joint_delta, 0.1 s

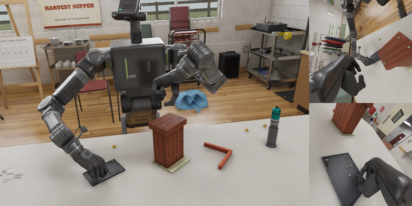R joints 47 45 -45 83 87 -58 -46, 539 -218 10, 6 11 -99, 48 87 12, 0, tips 18 41 105, 19 53 107, 6 45 63, -10 43 56, -22 42 51. L joints 82 17 -39 69 96 -97 -90, 561 39 301, 39 -33 -86, 65 76 -1, 3, tips 18 -34 106, 18 -60 108, 6 -44 74, -10 -40 66, -22 -39 60. Torso joints 247. Base. Camera 1331 -71 654, -91 10 -40, 13 99 -5

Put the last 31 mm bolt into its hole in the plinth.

Rt501505498i501495498m500500500r500500500l501500501 L500500500500500500500499t500500500i500501500m500500500r500500500l500500500 B500500500
